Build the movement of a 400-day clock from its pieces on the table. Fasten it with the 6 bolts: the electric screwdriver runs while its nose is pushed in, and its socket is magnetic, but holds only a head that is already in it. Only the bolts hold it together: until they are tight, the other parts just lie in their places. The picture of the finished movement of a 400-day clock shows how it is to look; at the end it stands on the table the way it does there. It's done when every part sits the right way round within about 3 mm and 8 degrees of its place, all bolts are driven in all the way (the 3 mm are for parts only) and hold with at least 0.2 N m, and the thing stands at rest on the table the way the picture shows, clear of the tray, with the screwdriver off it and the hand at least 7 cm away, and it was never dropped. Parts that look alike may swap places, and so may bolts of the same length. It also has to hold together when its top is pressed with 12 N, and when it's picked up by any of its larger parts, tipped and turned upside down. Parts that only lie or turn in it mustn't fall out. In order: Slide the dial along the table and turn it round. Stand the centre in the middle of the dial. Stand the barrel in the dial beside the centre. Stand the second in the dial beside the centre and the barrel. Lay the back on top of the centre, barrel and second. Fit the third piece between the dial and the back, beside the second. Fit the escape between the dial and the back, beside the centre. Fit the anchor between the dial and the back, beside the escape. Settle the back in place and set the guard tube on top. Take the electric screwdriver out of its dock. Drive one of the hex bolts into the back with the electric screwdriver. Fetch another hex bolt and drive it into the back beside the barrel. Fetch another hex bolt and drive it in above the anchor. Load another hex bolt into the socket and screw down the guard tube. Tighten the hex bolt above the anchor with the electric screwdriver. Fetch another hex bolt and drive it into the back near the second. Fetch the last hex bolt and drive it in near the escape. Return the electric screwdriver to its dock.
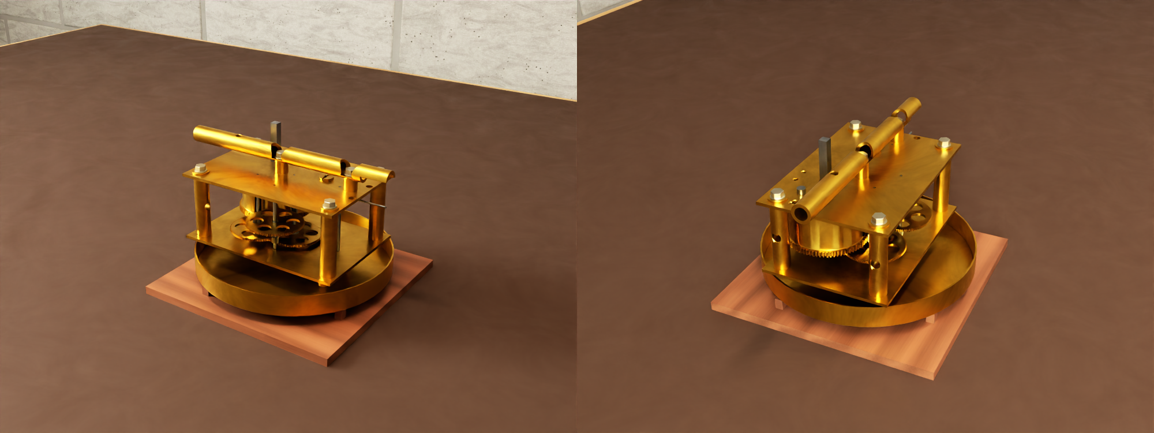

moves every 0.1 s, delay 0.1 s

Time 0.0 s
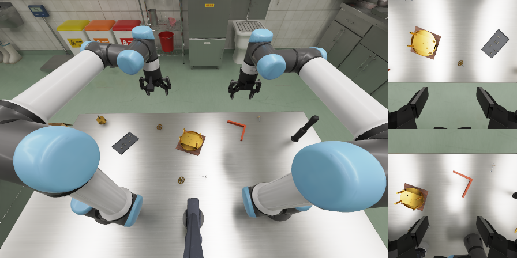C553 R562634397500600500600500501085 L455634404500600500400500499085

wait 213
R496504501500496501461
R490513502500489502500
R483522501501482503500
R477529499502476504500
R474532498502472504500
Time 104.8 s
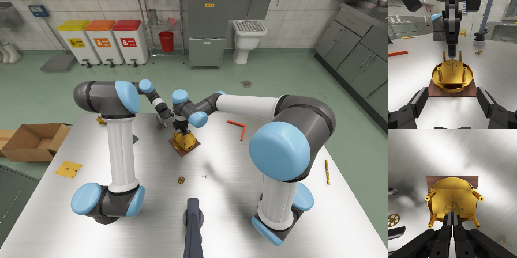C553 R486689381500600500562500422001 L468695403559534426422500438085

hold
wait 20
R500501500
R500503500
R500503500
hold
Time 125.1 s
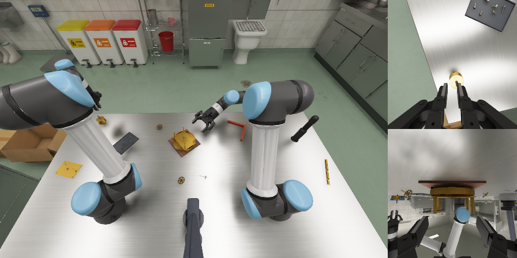C553 R506695397426535442562501421084 L343678425507600497477499403018

L482511496502496505500
L494518499
L499516500500500501500
L501510500
hold
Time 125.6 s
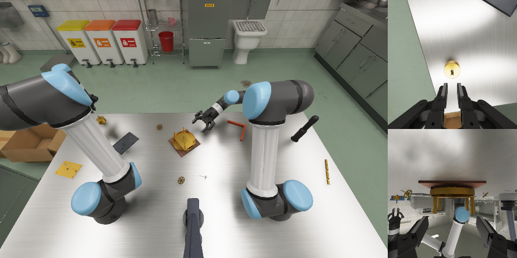C553 R506695397426535442562500421084 L336683424501600500482500402018

hold
hold
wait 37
L500500500500493500500
L501499500500483500500
L501499500500478500500
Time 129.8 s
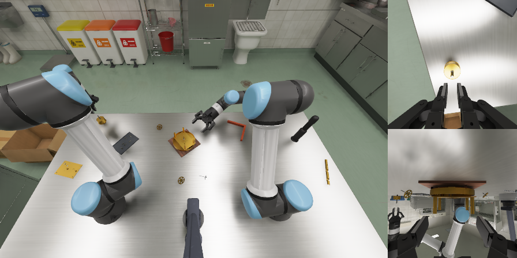C553 R506695397426535442562500421084 L336683424500600500486500401018

L501500500500476500500
L501501500500476500500
L501500500500475500500
L501499500500475500500
L502499500500476500500
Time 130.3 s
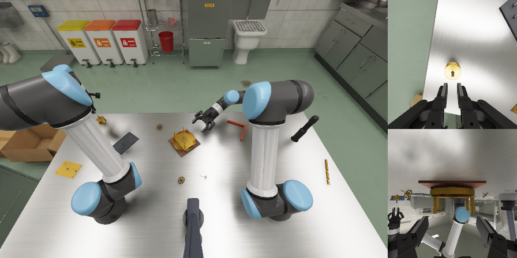C553 R506695397426535442562500421084 L336683424501600500530500405018

L502500500500483500500
L500500500500492500500
hold
L500500500
hold
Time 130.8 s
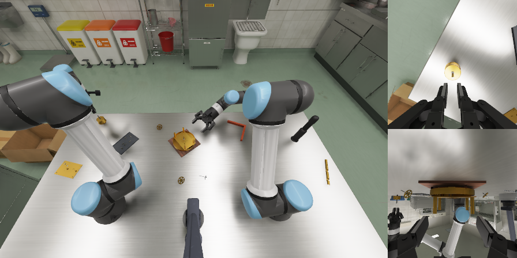C553 R506695397426535442562500421084 L337683423501600500553500415018

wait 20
L500505500
L499514500
L499521499
L500522499500501500500
L500520499
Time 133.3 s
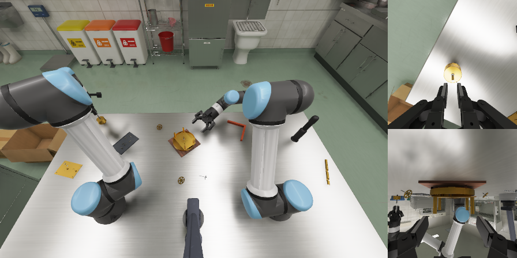C553 R506695397426535442562500421084 L337688423501600500553499415018

L500517500
L500513500
L500510500
L499507500
L500505500
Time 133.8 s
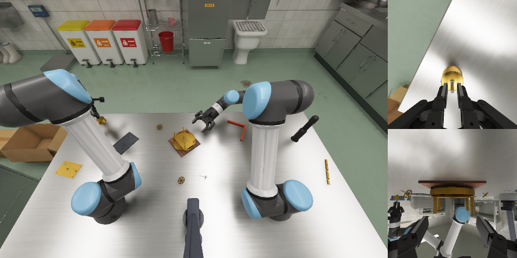C553 R506695397426535442562500421084 L337697423501600500552500415018

L500503500
hold
hold
hold
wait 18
L500500500500500500482
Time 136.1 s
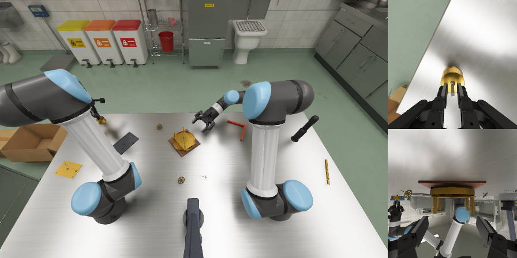C553 R506695397426535442562500421084 L336698423501600500552500415018

hold
hold
hold
hold
hold
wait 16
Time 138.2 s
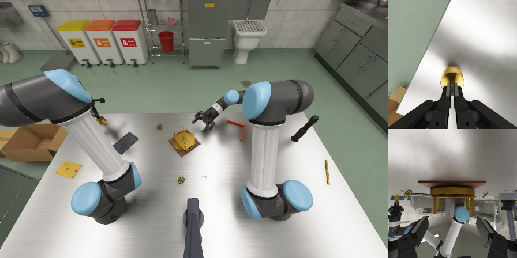C553 R506695397426535442562500421084 L336698423501600500552500415005

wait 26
L500498500
L501489500
L502477500
L508466502500502500500
L516462504500504500500
L531472507500507500500
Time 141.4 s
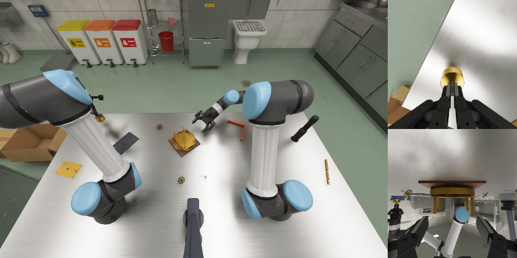C553 R506695397426535442562500421084 L338690423501600500551500414005

L544486508500510500500
L550494507499512500500
L550493506500513500500
L550494504500513499500
R500500500 L551495502500512499500
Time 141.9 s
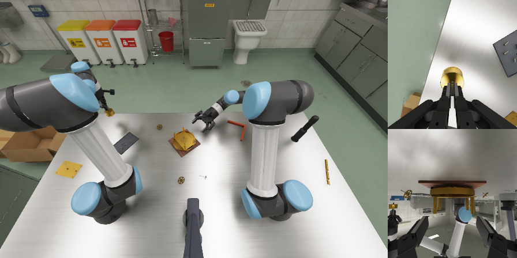C553 R506695397426535442562500421084 L360681427500600500535500406005

L551496501500512499500
L551496500500513500500
L551496497500513500500
L550497495500512499500
L551498493500512499500
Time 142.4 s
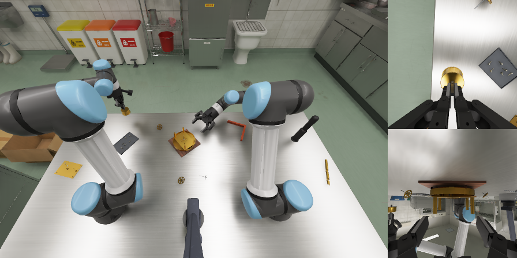C553 R506695397426535442562500421084 L388679427500600500511500401005

L552497490500513499500
L550495488500513499500
L548494487500513499500
L548495485500513500500
L549496484500513500500
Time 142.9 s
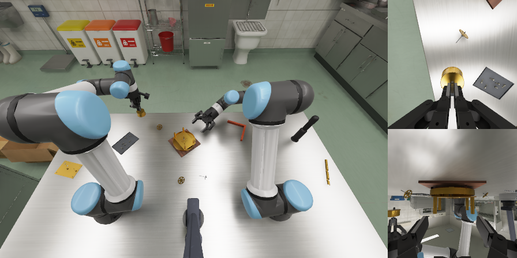C553 R506695397426535442562500421084 L416677421500600500487500401005

L546496482500513499500
L545497479500513499500
L545497476500513499500
L544497474499513500500
L543496472499513500500
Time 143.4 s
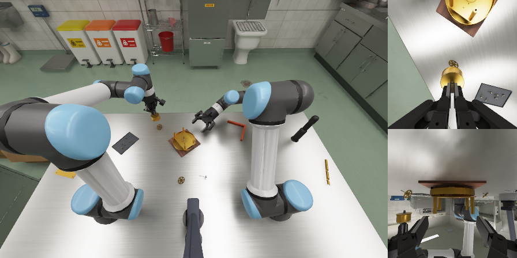C553 R506695397426535442562500421084 L441675410500600500463500407005

L542495470500513499500
L540494469500514499500
L540495467500514499500
L539497465499514500500
L538497463500514500500
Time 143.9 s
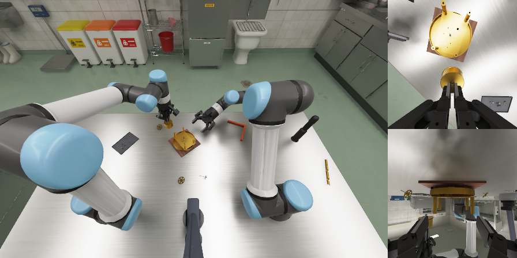C553 R506695397426535442562500421084 L464673394500600500441500420005

L536497463500513499500
L532498465499512499500
L524502471499510499500
L515508480499507499500
L508512490499504499500
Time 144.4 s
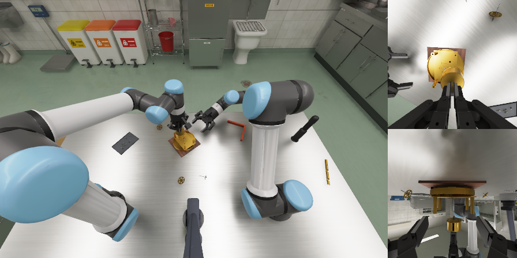C553 R506695397426535442562500421084 L482673375500600500423500436005

L503512497
L500507500500500500500
L500502501
hold
hold
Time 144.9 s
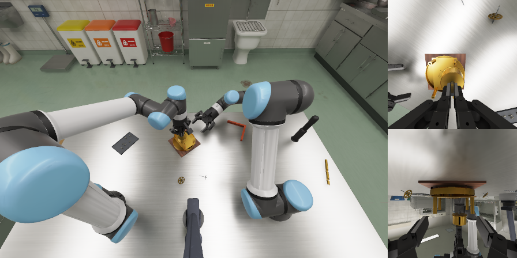C553 R506695397426535442562500421084 L484677372501600499421500438005

hold
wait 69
L500502500
L501509501
L502517502
L503519502500500501500
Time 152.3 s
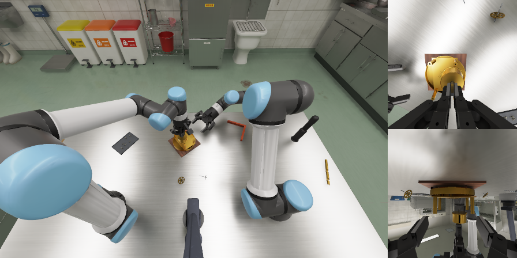C553 R506695397426535442562500421084 L484679373500600499421500438005

L504517501
L505516500
L505515498
L504514497
L504515497
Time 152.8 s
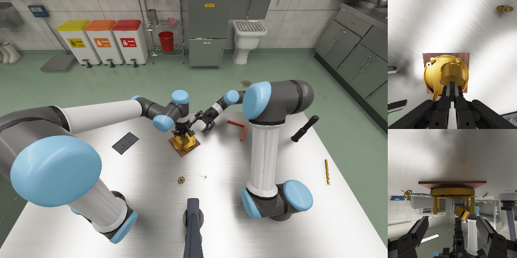C553 R506695397426535442562500421084 L486685374498600499421498439005

hold
hold
hold
hold
hold
hold
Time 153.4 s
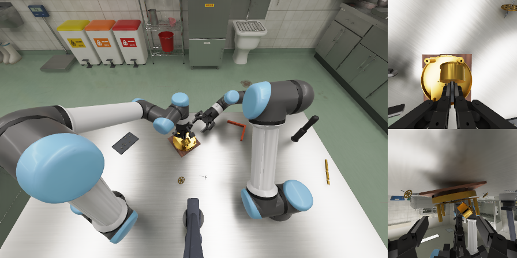C553 R506695397426535442562500421084 L486688374499600499421499439005

hold
hold
hold
hold
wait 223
L500501499
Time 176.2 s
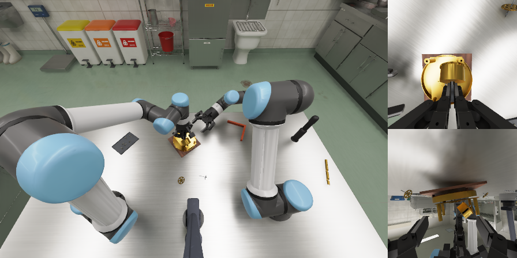C553 R506695397426535442562500421084 L486688374499600500421499439005

hold
L500501499
L500501499
L500500500
L500500500
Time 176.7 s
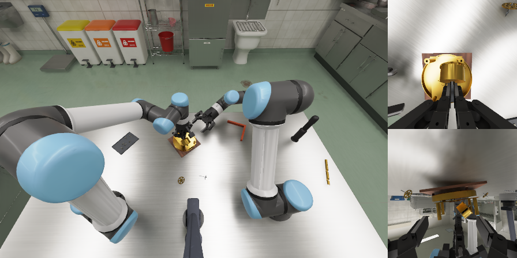C553 R506695397426535442562500421084 L486688375499600500421499438005

L500500499
L500500499
L500500499
L500500499
hold
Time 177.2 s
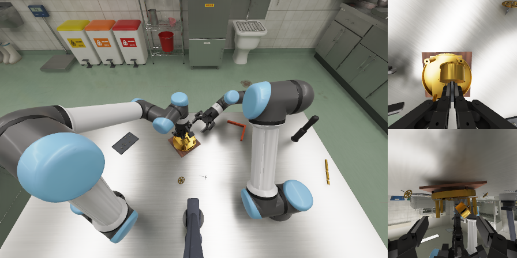C553 R506695397426535442562500421084 L485688375499600500421499438005

L500500499
hold
L501500499
L501500499
L500499499
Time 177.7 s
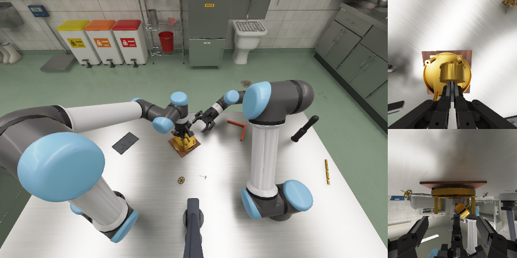C553 R506695397426535442562500421084 L485688376499600500421499438005

hold
hold
L500498500
hold
L499498500
L499498501
